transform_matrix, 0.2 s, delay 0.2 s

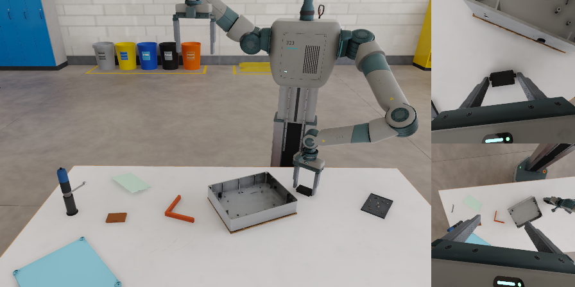R 447 -403 645, 0 0 -100, 0 100 0, 128. L 368 81 23, -1 0 -100, -41 -91 1, 82. Base. Camera 1667 17 896, -86 -24 -46, -27 96 -1
right matrix: -1.000 -0.001 -0.004 0.447 -0.001 1.000 0.001 -0.403 0.004 0.001 -1.000 0.645; gripper: 0.128
left matrix: 0.913 -0.408 -0.007 0.368 -0.408 -0.913 -0.003 0.081 -0.005 0.006 -1.000 0.023; gripper: 0.082
base: 0.000 0.000 0.000

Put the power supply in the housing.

left matrix: 0.913 -0.408 -0.005 0.369 -0.408 -0.913 -0.004 0.081 -0.003 0.006 -1.000 0.019
